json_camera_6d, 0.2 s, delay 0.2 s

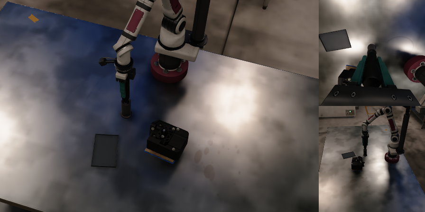R -136 -59 1809, -3 60 80, 28 -76 59, 32. Camera 1568, 5 -60 -80
{"arm": {"position": [-0.136, -0.059, 1.809], "rotation": [-0.958, -0.247, 0.146, 0.285, -0.758, 0.587], "gripper": 0.032}}

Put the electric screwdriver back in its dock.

{"arm": {"position": [-0.136, -0.056, 1.813], "rotation": [-0.958, -0.247, 0.146, 0.285, -0.758, 0.587], "gripper": 0.001}}
